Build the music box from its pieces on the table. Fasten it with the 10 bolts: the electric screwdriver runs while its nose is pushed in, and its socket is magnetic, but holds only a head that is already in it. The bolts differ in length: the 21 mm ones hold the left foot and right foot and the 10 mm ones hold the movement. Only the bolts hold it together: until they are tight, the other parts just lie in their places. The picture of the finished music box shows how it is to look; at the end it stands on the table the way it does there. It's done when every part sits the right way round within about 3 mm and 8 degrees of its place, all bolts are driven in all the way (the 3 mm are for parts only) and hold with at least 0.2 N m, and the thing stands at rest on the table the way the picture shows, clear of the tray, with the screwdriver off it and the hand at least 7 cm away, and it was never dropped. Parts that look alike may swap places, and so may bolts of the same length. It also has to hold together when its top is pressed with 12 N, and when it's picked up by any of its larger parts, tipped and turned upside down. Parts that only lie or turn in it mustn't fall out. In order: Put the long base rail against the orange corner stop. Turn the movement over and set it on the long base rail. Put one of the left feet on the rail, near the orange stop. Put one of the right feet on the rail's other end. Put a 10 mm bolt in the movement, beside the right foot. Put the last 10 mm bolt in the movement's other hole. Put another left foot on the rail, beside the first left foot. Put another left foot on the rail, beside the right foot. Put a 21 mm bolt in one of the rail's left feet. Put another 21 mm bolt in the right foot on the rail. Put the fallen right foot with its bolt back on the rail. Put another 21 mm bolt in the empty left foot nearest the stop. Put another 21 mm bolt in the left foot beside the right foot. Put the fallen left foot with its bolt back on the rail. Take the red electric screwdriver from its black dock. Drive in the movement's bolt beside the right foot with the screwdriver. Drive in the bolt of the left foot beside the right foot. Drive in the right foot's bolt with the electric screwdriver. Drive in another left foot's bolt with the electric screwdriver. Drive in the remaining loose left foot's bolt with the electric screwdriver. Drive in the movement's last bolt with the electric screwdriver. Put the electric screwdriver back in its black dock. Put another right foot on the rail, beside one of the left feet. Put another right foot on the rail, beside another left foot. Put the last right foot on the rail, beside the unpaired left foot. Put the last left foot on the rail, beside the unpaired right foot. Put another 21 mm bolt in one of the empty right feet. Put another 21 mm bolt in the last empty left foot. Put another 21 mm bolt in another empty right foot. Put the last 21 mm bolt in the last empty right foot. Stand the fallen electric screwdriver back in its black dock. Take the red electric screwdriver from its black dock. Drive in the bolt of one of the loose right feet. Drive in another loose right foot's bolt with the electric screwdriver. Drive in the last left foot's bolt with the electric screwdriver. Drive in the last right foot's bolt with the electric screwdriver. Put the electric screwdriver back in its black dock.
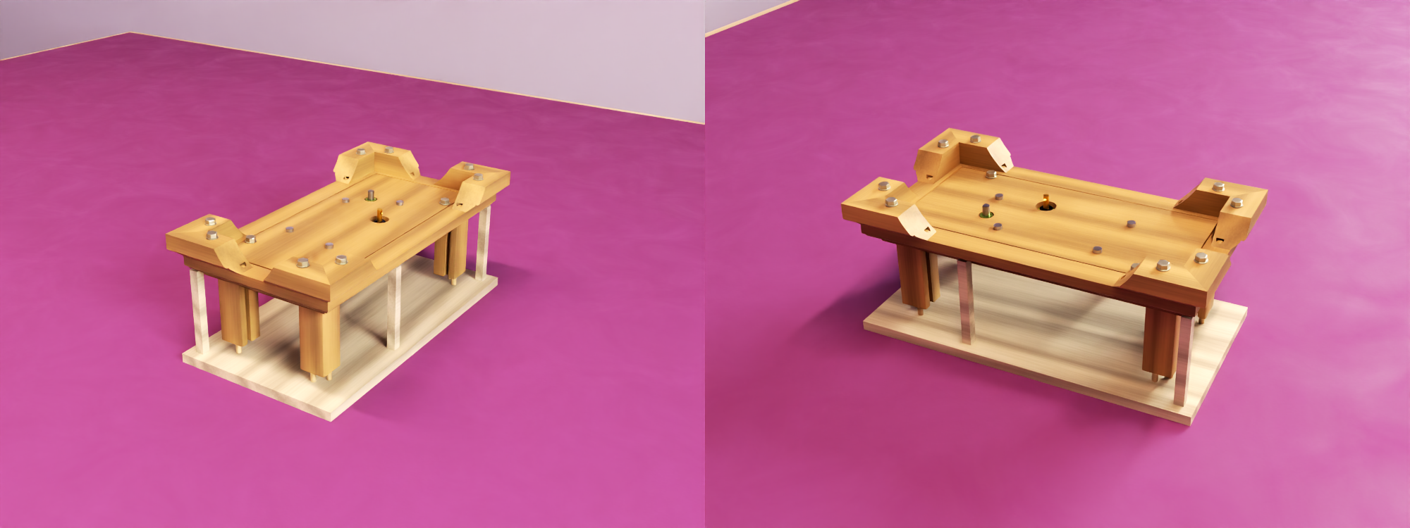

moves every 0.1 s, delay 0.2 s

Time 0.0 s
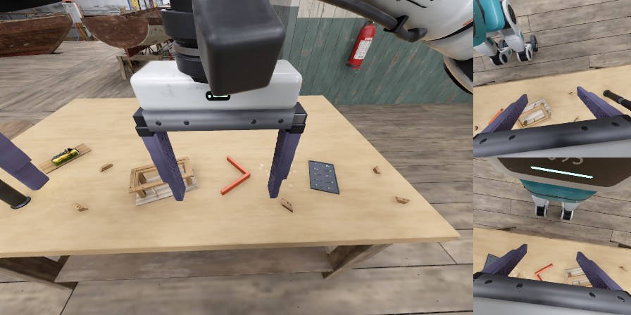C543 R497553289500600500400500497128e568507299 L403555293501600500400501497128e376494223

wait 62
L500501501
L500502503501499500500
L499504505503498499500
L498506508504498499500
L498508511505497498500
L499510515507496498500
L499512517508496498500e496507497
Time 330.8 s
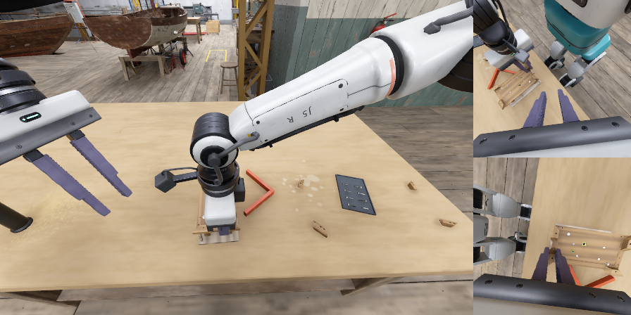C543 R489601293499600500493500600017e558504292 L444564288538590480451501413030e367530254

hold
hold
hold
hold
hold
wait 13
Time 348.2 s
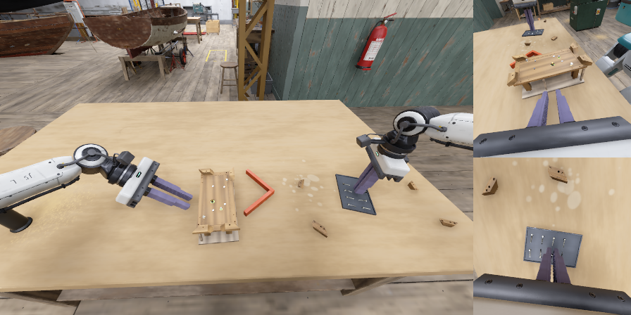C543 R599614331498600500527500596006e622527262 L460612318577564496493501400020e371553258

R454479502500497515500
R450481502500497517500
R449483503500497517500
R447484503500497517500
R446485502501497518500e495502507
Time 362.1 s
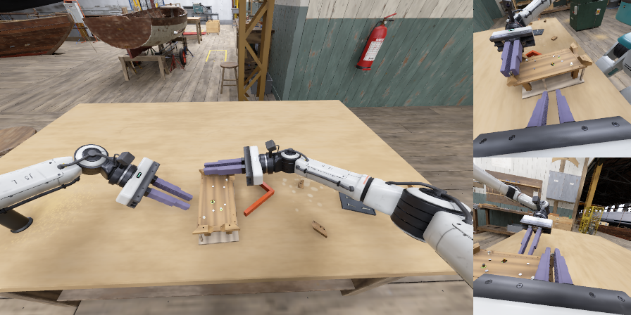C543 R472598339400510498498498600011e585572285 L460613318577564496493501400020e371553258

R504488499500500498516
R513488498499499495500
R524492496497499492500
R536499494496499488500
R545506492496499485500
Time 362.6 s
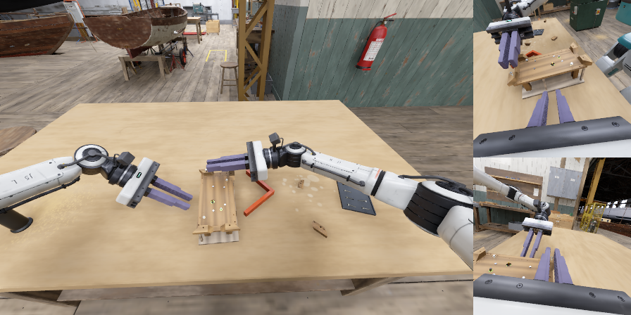C543 R478593338401517497497501600011e592565285 L460613318577564495493501400020e371553258

R549510491495498483500
R550512491495498483500e524467491
R551512491495499483500
R552512490495499482500
R552512490496500482500
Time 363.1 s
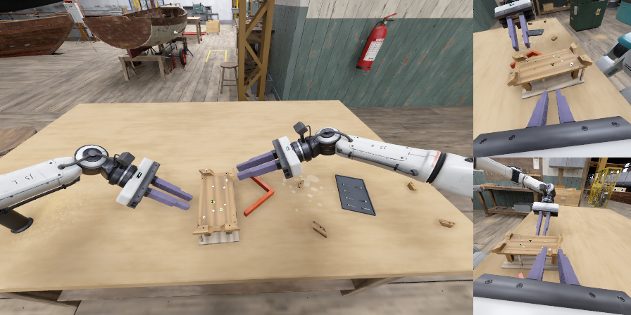C543 R505598333411545493498511599027e607549279 L460613318577564496493501400020e371553258

R551511491496500482500
R552511492496500482500
R552510492496500482500
R552510491496501482500e509482490
R552510491497501482500 Le499501500
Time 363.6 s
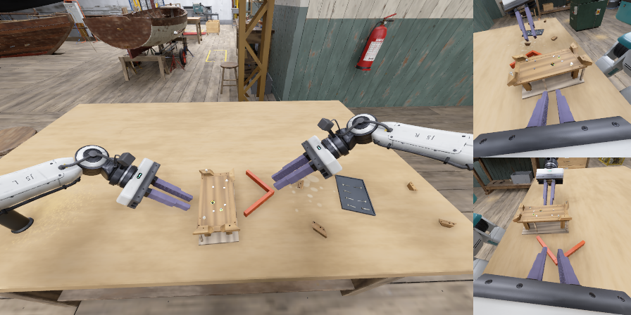C544 R535605329431571490504518598027e618540273 L463615320577564495492501400020e373555261

R552510491497501482500e507486490
R553511491497501481500
R553507493498501481500
R553510492497502482500
R554510492498502482500
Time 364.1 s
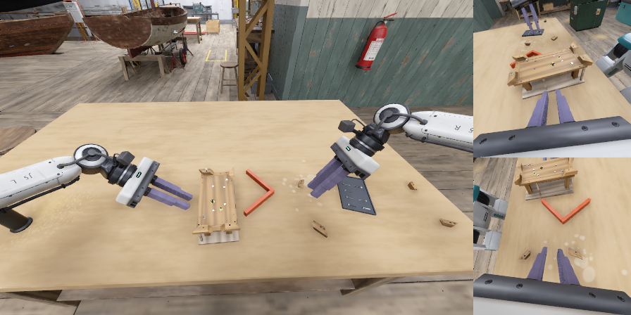C543 R562608323458590487513521597027e621531265 L460612318577564496493501400020e371553258

R553509492499502482500
R550508492499502482500e504494492
R546507493499502484500
R536505495499502488500
R525504497499501491500
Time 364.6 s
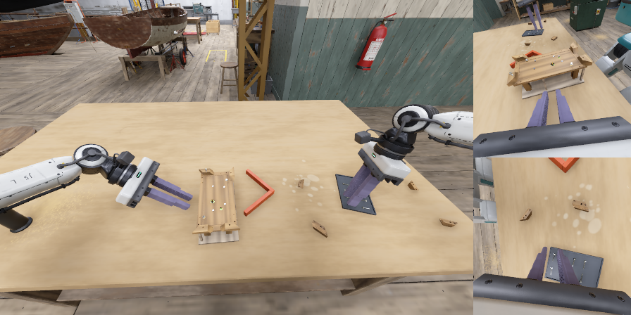C543 R589613318488598485524517596027e624529260 L460613318577564496493501400020e371554258

R513502498
R503500500500500498500
R500500500
hold
hold
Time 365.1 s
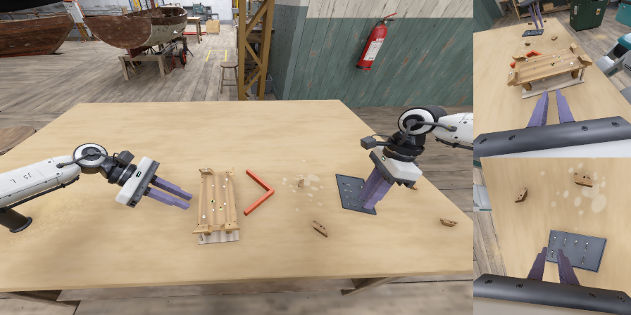C543 R596613317496599485527516595027e624528259 L460612318577564496493501400020e371553258

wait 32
R500500500500500500485
hold
hold
hold
hold
hold
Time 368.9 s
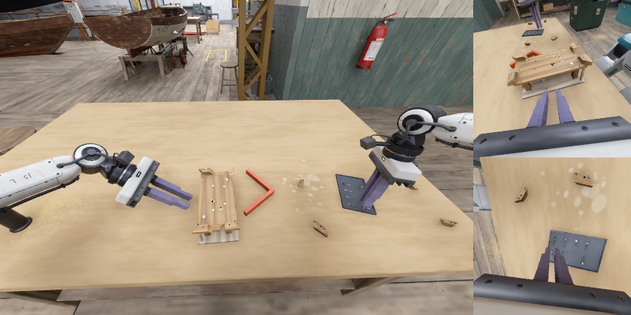C543 R596613317496599485527516595012e624528259 L460612318577564496493501400020e371553258

hold
R500501500
R500503500
R501505500
R501506500
R500507499
R500508499
R501507500
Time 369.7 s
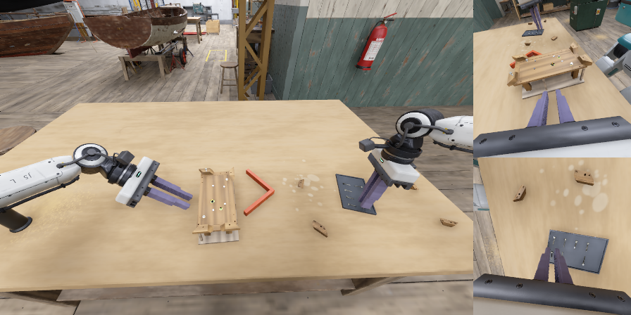C543 R596616317496599485527516595012e624529260 L460612318577564496493501400020e371553258

R501506500
R500505500
R500504500
hold
R500502500
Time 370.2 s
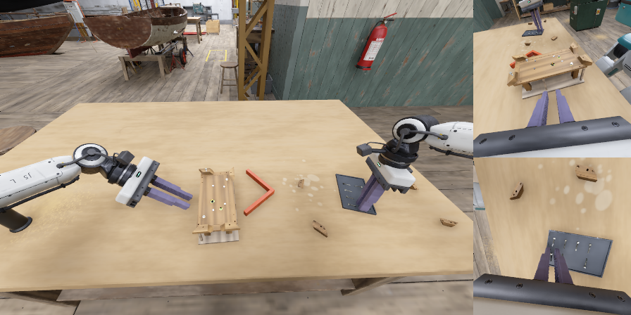C543 R596619317496599485527516595011e624530260 L460612318577564496493501400020e371553258

hold
R500502500500500500489
hold
hold
hold
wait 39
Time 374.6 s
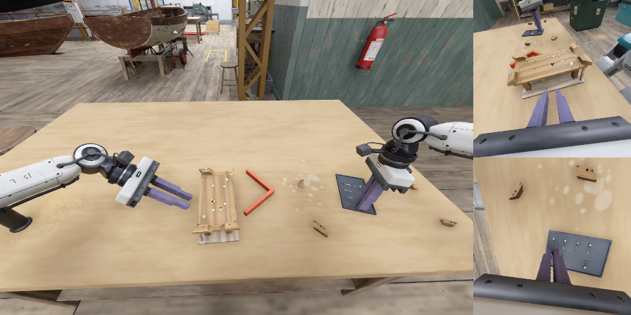C543 R596619317496599485527516595006e624530260 L460612318577564496493501400020e371553258

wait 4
R500501499
R500498500
R500493500
R499486500500500501500
R491479498500499503500
R482475496499498506500e501491497
R471475494498497510500
R460477491498497514500
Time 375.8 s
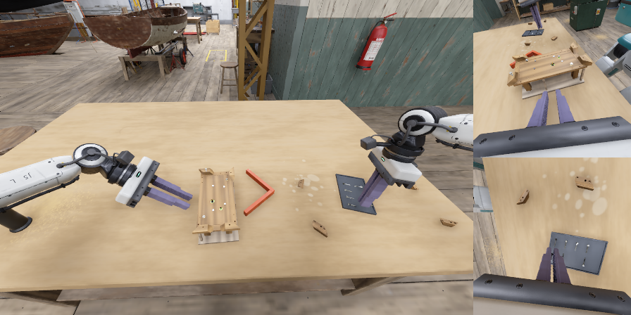C543 R593610316491598485525517595006e624528258 L460612318577564495493501400020e371553258

R453480490498497516500
R450481489498496517500
R449482489499496518500
R448483489499496519500
R449485489499496519500e499501502
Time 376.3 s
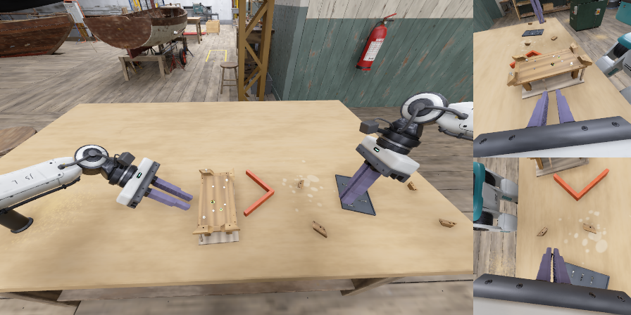C543 R568600311465592481512525596006e625529258 L460613318577564495493501400020e371554258

R449486490500496518500
R449487490501497518500
R450488490501498519500
R451490490501498519500
R450491490501498518500
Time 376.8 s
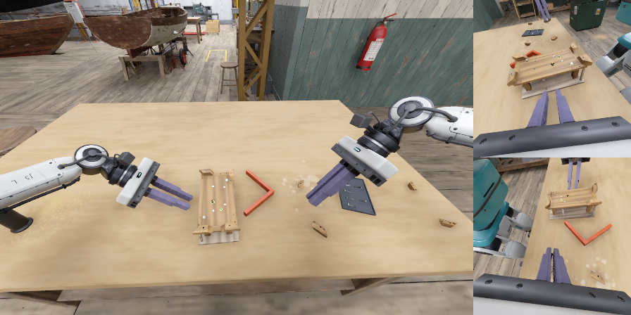C543 R540592306438575478496526597006e624531260 L460613318577564495493501400020e371553258

R450491490502498518500e495509509
R450492490502498519500
R450494490503499519500
R450495489503500518500
R451495489503500518500e489521513
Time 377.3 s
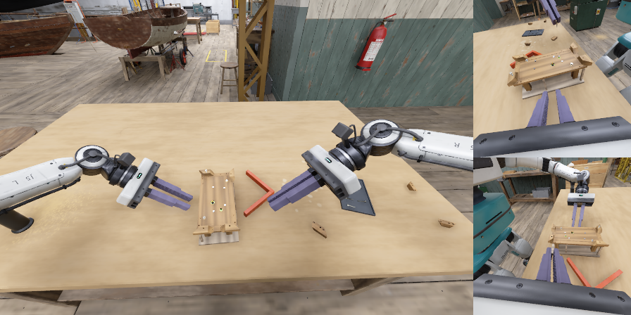C544 R515590302417551477485519597006e623540266 L463615320577564495492501400020e373555261

R452497490503500518500
R452499491503501518500
R453501491503501518500
R460504492503501516500e481538509
R469507494503502512500
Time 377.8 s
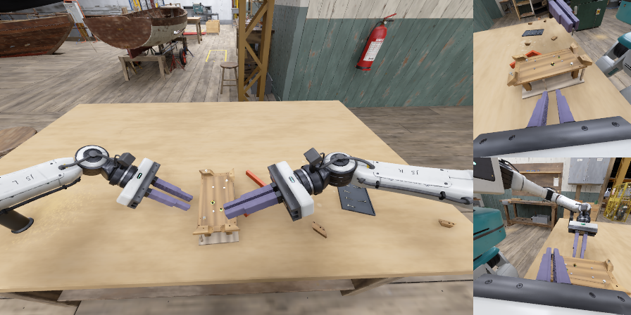C544 R488589297405522479480507598006e615555274 L463615320577564495492501400020e373555261

R480509496502501507500
R490510498501500504500
R497510499
R500508500
hold
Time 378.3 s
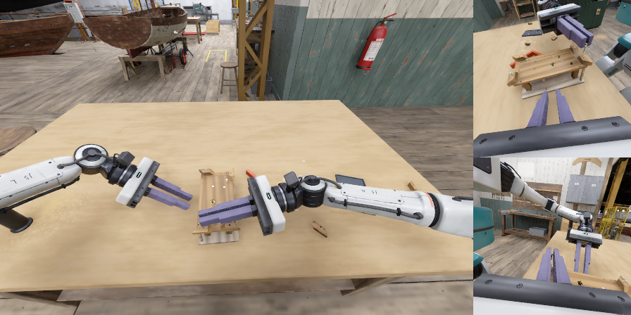C543 R476591293403510480480501598006e606565274 L460613318577564496493501400020e371553258

R500501500
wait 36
R500501500
R500502500
R500503500499500500500
hold
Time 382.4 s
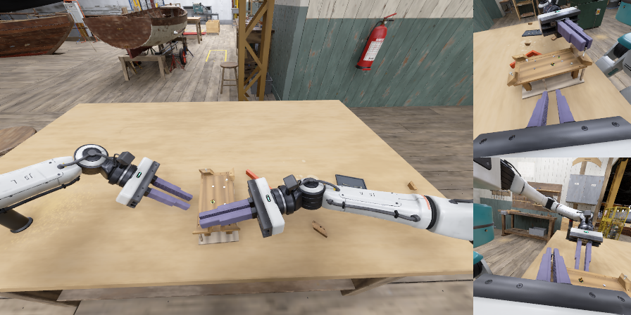C543 R476592293403510480480501598006e606566274 L460613318577564496493501400020e371553258

R500502499
R500502499
R500503500
R500503501
R500502500
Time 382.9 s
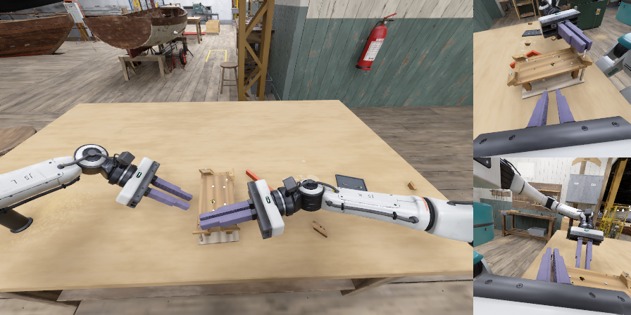C543 R476594293403510480480502598006e606567273 L460613318577564496493501400020e371553258

R500502500
hold
hold
hold
hold
hold
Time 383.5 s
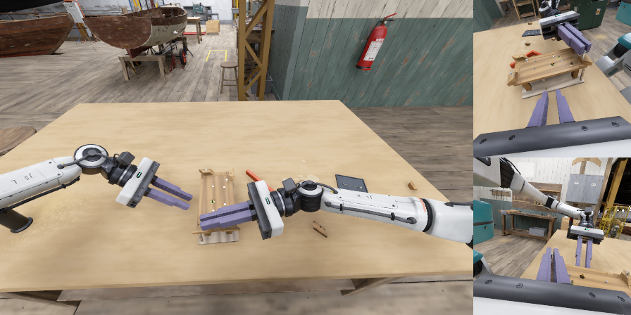C543 R476595293403510480480502598006e606567273 L460613318577564496493501400020e371553258

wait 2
R500501500
R500503500500500500509
R500504500
R500504500
R500504500
R501503500
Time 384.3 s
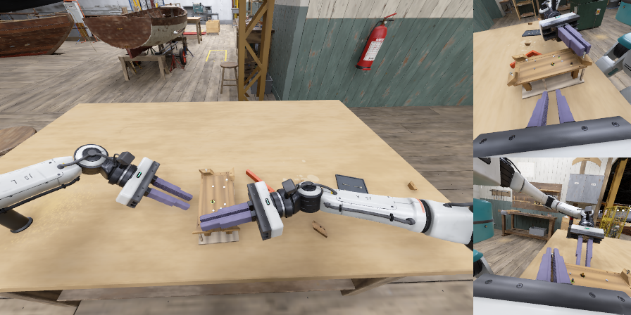C543 R476596293403510480480502598006e605568273 L460613318577564496493501400020e371553258

R500502500
R500502501
hold
R499501500
hold
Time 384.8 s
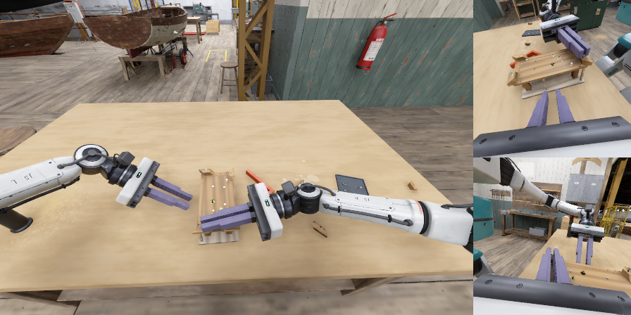C543 R477597293403510480480502598007e605569273 L460613318577564496493501400020e371553258

R500501500
hold
R501502500500500499514
R501502500500500499503
hold
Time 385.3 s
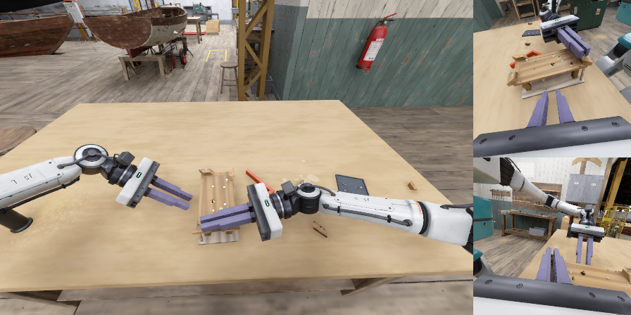C543 R476597293403510480480502598007e605569273 L460613318577564496493501400020e371553258

R500500500
hold
hold
hold
hold
